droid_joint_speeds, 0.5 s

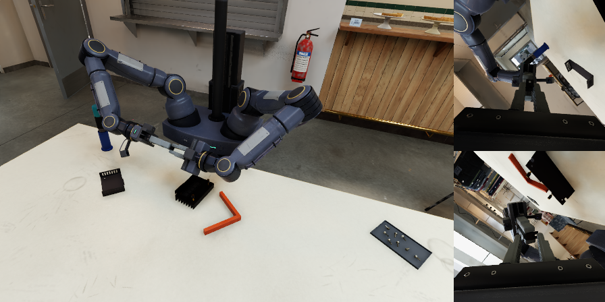R joints 36 48 39 111 48 46 0, 432 -11 918, 1 99 -15, -71 -10 -70, 28. L joints 32 56 37 97 36 64 -83, 436 15 913, -23 -97 -8, 71 -11 -70, 13. Torso joints 430. Base. Camera 1065 396 1420, -78 -23 -57, -33 94 6

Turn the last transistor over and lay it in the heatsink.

[-0.01, 0.01, 0.00, 0.00, 0.01, -0.01, -0.01, 0.74, 0.00, 0.00, 0.00, 0.00, 0.00, 0.00, 0.00, 0.92, 0.000, 0.000, 0.000, 0.000]
